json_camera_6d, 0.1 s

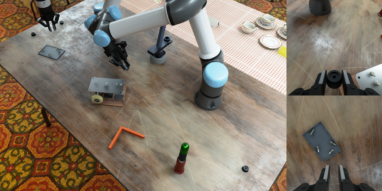R -547 -409 1494, 1 63 78, 84 -42 33, 16. L -98 -168 1346, 59 73 35, -42 65 -63, 28. Camera 1859, 0 -63 -78
{"right": {"position": [-0.547, -0.409, 1.494], "rotation": [-0.538, -0.654, 0.532, 0.843, -0.422, 0.334], "gripper": 0.016}, "left": {"position": [-0.098, -0.168, 1.346], "rotation": [0.688, -0.221, -0.691, -0.425, 0.650, -0.630], "gripper": 0.028}}

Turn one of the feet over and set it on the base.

{"right": {"position": [-0.547, -0.409, 1.494], "rotation": [-0.538, -0.654, 0.533, 0.843, -0.422, 0.333], "gripper": 0.016}, "left": {"position": [-0.112, -0.150, 1.331], "rotation": [0.468, -0.387, -0.794, -0.455, 0.665, -0.592], "gripper": 0.001}}
